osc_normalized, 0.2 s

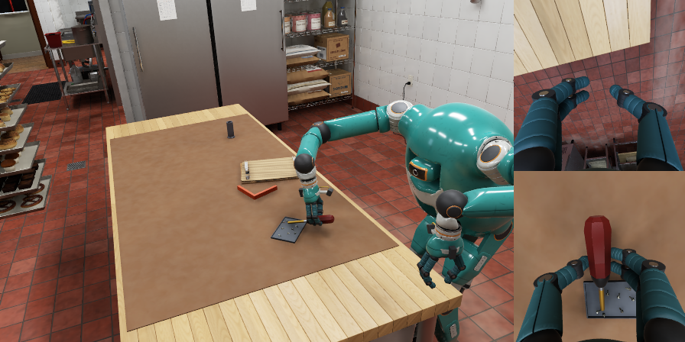R 510 -107 811, -17 12 -98, 69 72 -3, 24, tips 0 -21 145, 12 21 146, -12 21 146. L 411 399 893, 0 0 -100, -96 27 0, 29, tips 0 24 145, 12 -22 146, -12 -23 146. Base. Camera 1092 1040 1669, -26 -85 -45, -94 33 -7

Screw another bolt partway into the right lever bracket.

[0.024, -0.017, -0.004, 0.000, 0.000, 0.000, 0.86, 0.000, 0.000, 0.000, 0.000, 0.000, 0.000, 0.000, 0.000, 0.000, 0.000, 0.000, 0.000, 0.000, 0.000, 0.000, 0.54, 0.000, 0.000, 0.000, 0.000, 0.000, 0.000, 0.000, 0.000, 0.000, 0.000, 0.000, 0.000]
